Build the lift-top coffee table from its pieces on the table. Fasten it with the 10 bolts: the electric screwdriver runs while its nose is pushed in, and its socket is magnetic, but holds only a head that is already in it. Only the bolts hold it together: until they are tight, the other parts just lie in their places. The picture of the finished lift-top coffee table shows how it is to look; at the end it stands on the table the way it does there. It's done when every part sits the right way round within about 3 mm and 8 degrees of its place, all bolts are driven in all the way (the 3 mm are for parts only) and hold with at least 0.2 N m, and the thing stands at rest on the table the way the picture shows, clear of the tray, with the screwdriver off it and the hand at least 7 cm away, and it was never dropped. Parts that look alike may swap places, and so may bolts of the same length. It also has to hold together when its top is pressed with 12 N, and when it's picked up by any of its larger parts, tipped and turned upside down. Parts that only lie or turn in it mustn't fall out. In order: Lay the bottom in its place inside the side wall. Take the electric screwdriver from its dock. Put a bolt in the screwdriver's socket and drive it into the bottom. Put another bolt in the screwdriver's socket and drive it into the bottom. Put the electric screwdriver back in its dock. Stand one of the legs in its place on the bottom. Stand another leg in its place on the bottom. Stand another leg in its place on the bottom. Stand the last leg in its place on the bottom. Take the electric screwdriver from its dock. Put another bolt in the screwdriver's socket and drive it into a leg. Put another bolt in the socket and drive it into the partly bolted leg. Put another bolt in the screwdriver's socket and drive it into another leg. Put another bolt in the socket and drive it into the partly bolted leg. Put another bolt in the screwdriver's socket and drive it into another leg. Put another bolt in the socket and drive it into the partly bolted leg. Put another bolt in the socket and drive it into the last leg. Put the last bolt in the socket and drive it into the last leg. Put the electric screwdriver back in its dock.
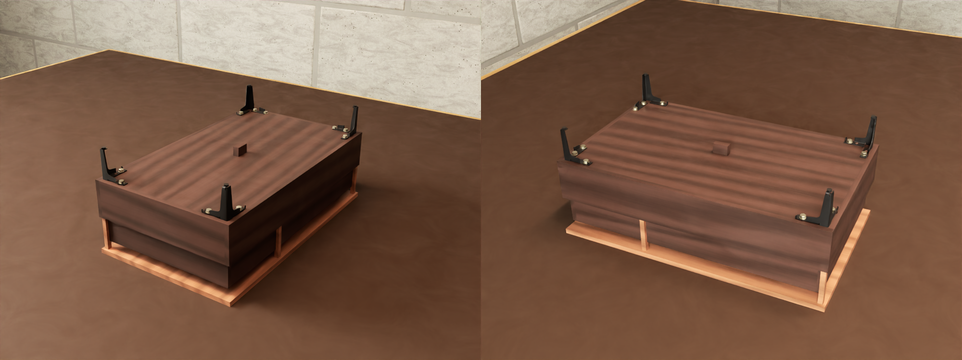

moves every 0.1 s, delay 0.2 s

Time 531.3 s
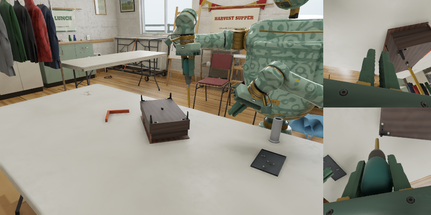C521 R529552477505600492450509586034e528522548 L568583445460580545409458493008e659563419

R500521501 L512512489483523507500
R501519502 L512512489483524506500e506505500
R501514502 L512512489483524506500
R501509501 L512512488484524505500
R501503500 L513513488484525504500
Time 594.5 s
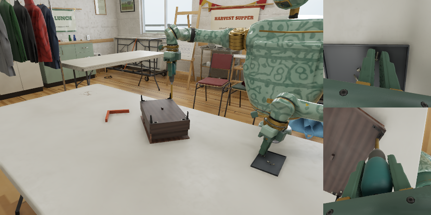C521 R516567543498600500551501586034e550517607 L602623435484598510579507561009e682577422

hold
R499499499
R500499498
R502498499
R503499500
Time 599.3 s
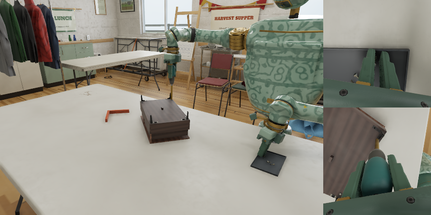C521 R516569543497600500551501586034e550517607 L601626436483598510579507561009e682579423

L500501500500500500496
hold
hold
hold
hold
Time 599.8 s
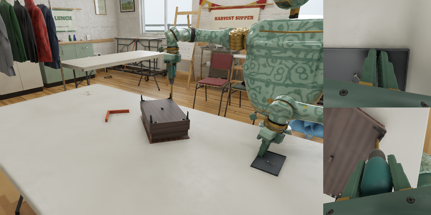C521 R516569543497600500551501586034e550517607 L601626436484598510579507561005e682579423

R501503500
hold
hold
hold
hold
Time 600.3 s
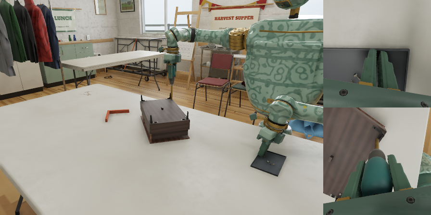C521 R516570543497600500551501586034e550517607 L601626436484598510579507561005e682579423

R501503500 L500501499
L502501497
L504501496499500498500
L503501497496500494500
R501503501e500504500 L501502498494500491500
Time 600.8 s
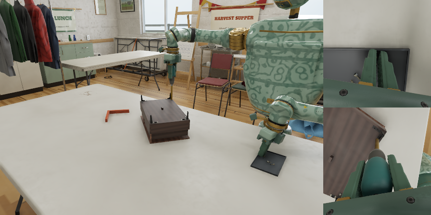C521 R516570543497600500551501586034e550517607 L602626436484598510579507561005e682578423

R500503501 L500503499494500489500
L500503500494500490500
hold
hold
hold
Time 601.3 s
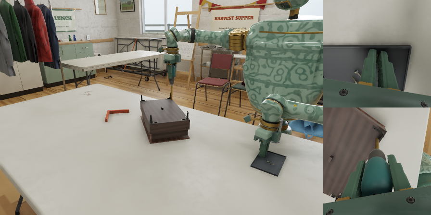C521 R516570543498600500551501586034e550518608 L602627435498600502580501560005e674576422

hold
L500502501500500500495
hold
R500503500
hold
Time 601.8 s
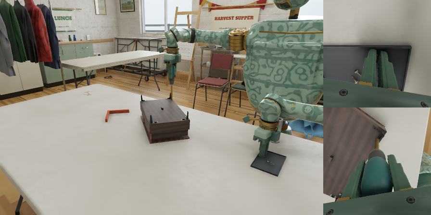C521 R516570543497600500551501586034e550518608 L602627435500600500580500560001e673576422

R501503501
hold
R500503500
R500503500
hold
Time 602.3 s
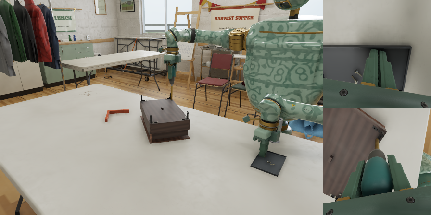C521 R516570543497600500551502586034e550518608 L602627435500600500580500560001e673576422

hold
R501503500
hold
R500504500
hold
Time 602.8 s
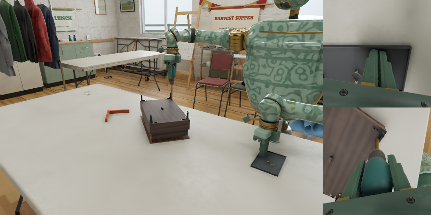C521 R516570543497600500551501586034e550518607 L602627435500600500580500560001e673576422

hold
hold
hold
hold
R501502501
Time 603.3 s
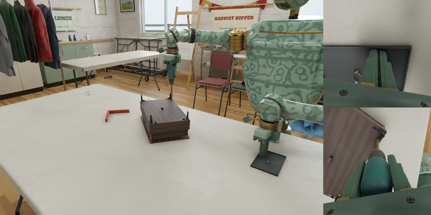C521 R516570543498600500550501586034e550518607 L602627435500600500580500560001e673576422

hold
hold
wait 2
R500503500
hold
R500504500
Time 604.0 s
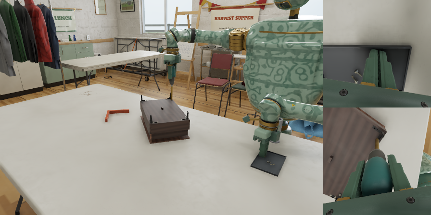C521 R516570543497600500551501586034e550518608 L602627435500600500580500560001e673576422

hold
hold
hold
hold
hold
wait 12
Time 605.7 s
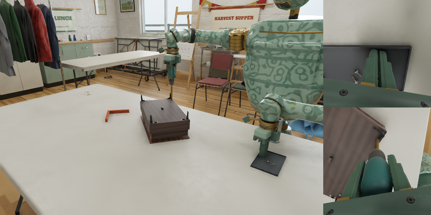C521 R516571543498600500551501586034e550518607 L602627435500600500580500560001e673576422

hold
hold
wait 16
R500502501500498499500
R500500501500496499500
R501490500500496500500
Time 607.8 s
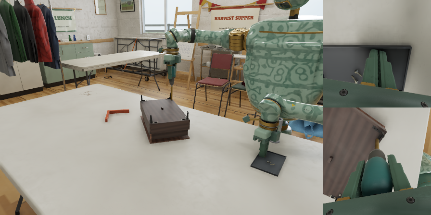C521 R516571543498600500551501586034e550518607 L602627435500600500580500560001e673576422

R501475499
R500473499
R500485499
hold
hold
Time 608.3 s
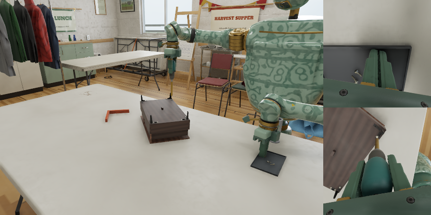C521 R516563543498600500547501588034e549517607 L602627435500600500580500560001e673576422

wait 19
R500498500 L500500501
R501495500 L500497501
R502492498500500499500 L498491501501497500500
R503489496499501499500 L496485501502493501500
R505488490498502498500 L493484503503487502500
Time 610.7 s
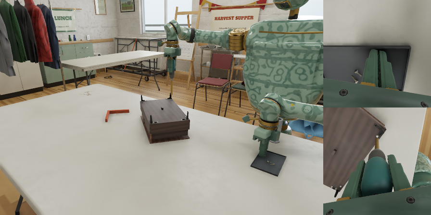C521 R516561543498600500547501588034e549517607 L602626436500600500579500561001e673576422

R508489483497502496500 L490485505505480502500e495495502
R511491476496503495500 L488486507506476503500
R514493470495504494500 L488487508507473503500
R516494466494504493500 L487487507508472503500
R516494464494504493500 L486486507508472502500
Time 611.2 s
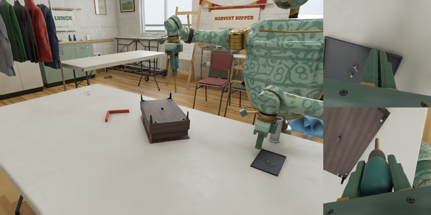C521 R520556534504600494551502586034e545518602 L597618438495600507555497584001e671573422

R516495465494505494500 L486487507508472501500
R516495465493505493500e490501482 L487487507509472501500
R515495464493504493500 L487487507510472500500e495501503
R515495464494504493500e490502480 L486488508510472500500
R514496464494505493500 L485488507511472499500
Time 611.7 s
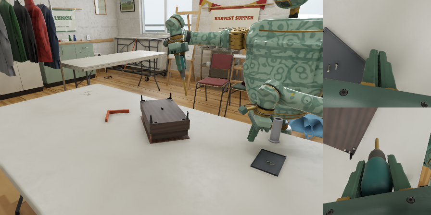C521 R528553514516597482559505581034e538520592 L590611442486597518504482598001e668571422

R513494465493505494500 L484486506511473498500
R515495466493504493500 L485487507511473498500
R516494466493504493500 L485487507512473498500
R516495465494505493500 L486488507513474497500
R515496465494505493500 L486487507513474496500
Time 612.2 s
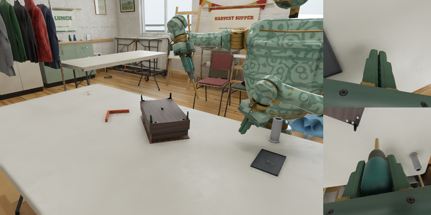C521 R534551496526592471565506576034e533522581 L582605446478594527458466584001e664570424

R513496469494504494500 L486486508513474495500
R510496474494503495500 L486486507514475495500e492500503
R507496481496503496500 L486486507515475495500
R504497488497502498500e499499494 L487486508515475494500
R502498494498501499500 L487486508515476493500
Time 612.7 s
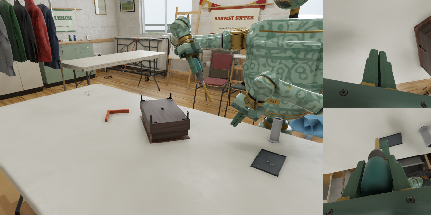C521 R542550477534584458572506569034e530526570 L573597450470587539419455538001e660569425

L486486507516476493500
L485486507516476493500
L485486507516477492500
L486487507517478491500
L486487507518479491500
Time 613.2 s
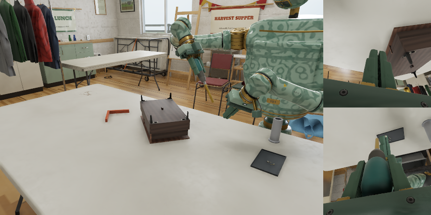C521 R542549475535583456573506568034e530525568 L566590454463580547408463490001e656567426

L487487507517479491500e493501505
L488488506516481491500
L490490505513485493500
L493492503508490496500
L497496502504495498500
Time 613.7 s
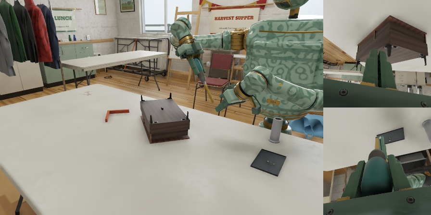C521 R542549475535583456573506568034e530526568 L558584458457571555416491446001e651566428

L500498501502498499500
hold
hold
hold
hold
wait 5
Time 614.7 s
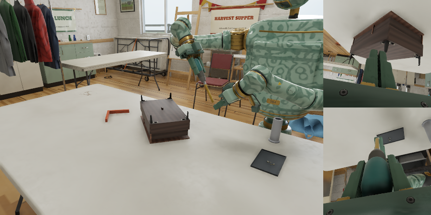C521 R542549475535583456573506568034e530526568 L556582458454569557422500438001e651566429

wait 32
L499498501500500501500
L497496501502500502500
L496496501503500503500
L497496502
L499497502
L500497502
L500498502
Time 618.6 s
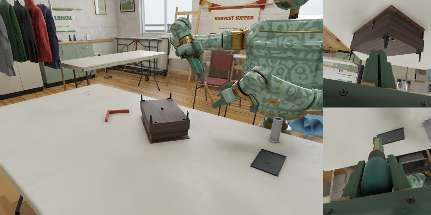C521 R542549475535583456573506568034e530526568 L555580459452566559422499438001e650566430

L499498502
L498498501
L499497499
hold
L502497501
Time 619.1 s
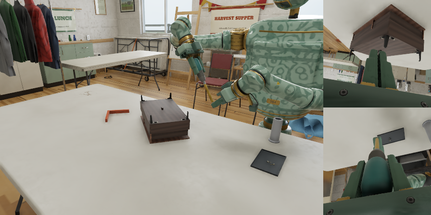C521 R542549475534583456573506568034e530526568 L554580459453566558422499438001e649565430

L502498502
hold
R502500500499497502500 L499499500
R502500500496491505500
R502500501493486507500
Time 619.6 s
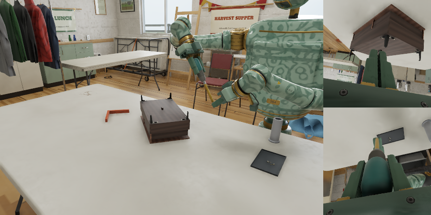C521 R542549475534583456573506569034e530526568 L554579459453566558422499438001e650565429

R501500501493484507500 L500498501
R501499501496488505500
R501499500500499500500 L500499501
R501499500503506496500
L500498501
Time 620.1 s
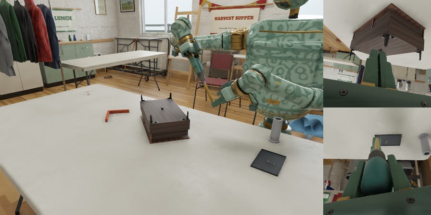C521 R542549475534583455556521580034e530527568 L554579459453566559422499438001e649565430

hold
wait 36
L501500500
L501501500500500500514
L501501500500500500511
hold
